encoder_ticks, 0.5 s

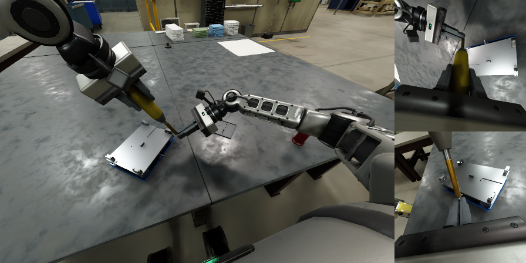R joints 52 49 -65 96 -59 52 -69, 443 -71 100, -1 88 -47, 100 1 -1, 2. L joints 119 31 -104 109 101 -59 93, 442 14 259, 29 -36 -89, -18 89 -42, 34. Torso joints 349. Base. Head -18 47. Camera 116 -25 462, 65 -21 -73, -31 -95 0
2638,2603,1310,3141,1377,2645,1262,2,3398,2403,870,3294,3198,1377,3101,34,349,0,0,2048,1841,2581

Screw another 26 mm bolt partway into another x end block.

2653,2601,1309,3156,1370,2642,1289,4,3399,2404,870,3295,3197,1378,3102,0,349,0,0,2048,1842,2581
